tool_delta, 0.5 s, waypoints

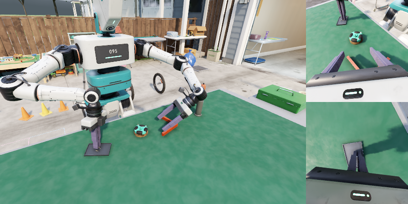R -263 566 577, -4 99 -14, 27 14 95, 6. L 64 528 720, -75 64 -15, -19 0 98, 103. Base. Camera 583, 1 48 88, 100 -2 0

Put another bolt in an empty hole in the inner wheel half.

R488509462477505519501 L500500500
